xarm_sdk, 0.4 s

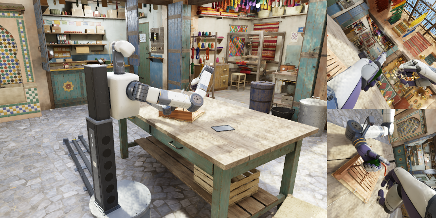R 659 -140 243, 47 17 -86, -34 94 0, 1, tips 17 35 106, 18 59 108, 6 43 74, -10 40 66, -21 39 60. L 621 -97 197, 68 -69 24, -66 -72 -19, 0, tips 68 -94 79, 21 -44 86, 5 -35 77, -11 -32 72, -28 -43 76. Base. Camera -670 -1299 609, 62 73 -28, 76 -64 -1
right.set_servo_cartesian([658.7, -139.8, 242.9, -179.8, 30.2, -159.8])
right.set_gripper_position(13)
right.move_thumb(17.4, 34.7, 106.2)
right.move_index(18.2, 59.2, 107.6)
right.move_middle(6.3, 43.1, 73.6)
right.move_ring(-9.6, 40.0, 65.7)
right.move_little(-21.4, 39.5, 59.6)
left.set_servo_cartesian([621.2, -97.5, 196.5, -38.3, -72.5, 174.4])
left.set_gripper_position(0)
left.move_thumb(67.6, -94.1, 79.2)
left.move_index(21.4, -44.0, 86.5)
left.move_middle(4.9, -35.0, 77.1)
left.move_ring(-10.8, -31.6, 72.3)
left.move_little(-28.3, -42.5, 76.3)
base.move(0.0, 0.0, 0.0)

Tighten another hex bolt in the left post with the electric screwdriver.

right.set_servo_cartesian([658.6, -139.8, 242.9, -179.8, 30.2, -159.8])
right.set_gripper_position(11)
right.move_thumb(17.5, 35.4, 106.3)
right.move_index(18.1, 59.1, 107.5)
right.move_middle(6.2, 43.2, 73.8)
right.move_ring(-9.6, 40.0, 65.8)
right.move_little(-21.4, 39.5, 59.7)
left.set_servo_cartesian([620.9, -96.4, 189.4, -39.0, -72.8, 175.1])
left.move_thumb(64.0, -95.0, 80.2)
left.move_index(21.4, -42.8, 82.4)
left.move_middle(4.9, -36.4, 71.7)
left.move_ring(-10.9, -32.7, 67.5)
left.move_little(-28.4, -42.2, 74.6)
base.move(0.1, 0.0, 0.0)
